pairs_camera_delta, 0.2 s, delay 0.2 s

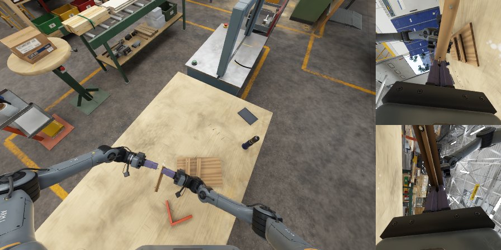R -136 263 722, -89 -46 -8, 7 2 -100, 5. L -185 234 714, 94 33 9, -8 -3 100, 6. Base. Head 0 64. Camera 929, 0 -44 -90

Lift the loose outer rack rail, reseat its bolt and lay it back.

R: position x=+0 y=+0 z=+0 grip=-5 | L: position x=+2 y=+1 z=+0 grip=-6 | base forward=+0 left=+0 turn_left=+0.0 | head pan=+0.1 tilt=+0.0
